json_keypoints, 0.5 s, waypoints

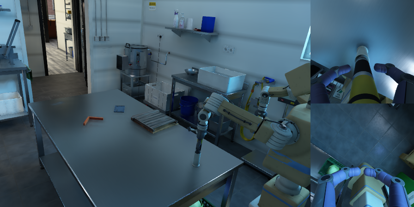R 468 -472 91, 0 -1 -100, -80 -60 0, 5, tips 0 -12 130, 0 10 130. L 458 247 119, 0 1 -100, 57 -82 -1, 47, tips 0 32 130, 0 -32 131. Base. Camera -326 1245 894, 73 -58 -37, -60 -80 7
{"right": {"points": [467.6, -470.8, 211.1, 478.3, -463.9, 91.1, 458.0, -479.2, 91.1], "thumb": [0.0, -11.6, 129.9], "index": [0.0, 10.5, 130.3]}, "left": {"points": [457.7, 245.8, 238.7, 477.2, 219.8, 118.4, 438.7, 275.0, 119.1], "thumb": [0.0, 32.3, 130.3], "index": [0.0, -31.7, 130.8]}, "base": [0.0, 0.0, 0.000]}

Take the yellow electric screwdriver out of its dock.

{"right": {"points": [467.6, -470.7, 211.0, 478.4, -463.9, 91.0, 457.9, -479.4, 91.1], "thumb": [0.0, -11.5, 130.0], "index": [0.0, 10.4, 130.4]}, "left": {"points": [457.5, 245.7, 238.7, 472.5, 226.6, 118.4, 443.4, 268.3, 118.9], "thumb": [0.0, 23.4, 130.3], "index": [0.0, -22.7, 130.8]}, "base": [0.0, 0.2, 0.000]}
